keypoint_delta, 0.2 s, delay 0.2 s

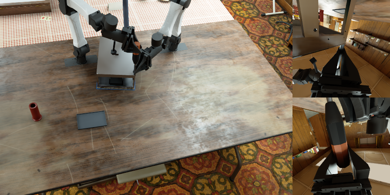R 56 1007 1113, 97 24 -9, 10 1 100, 36. L 47 1169 1118, -65 10 -75, 75 -1 -66, 10. Camera 2071, 7 78 63, 100 -9 0

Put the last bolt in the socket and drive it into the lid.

R500500492503501516499499496 L499500501498500501506500493
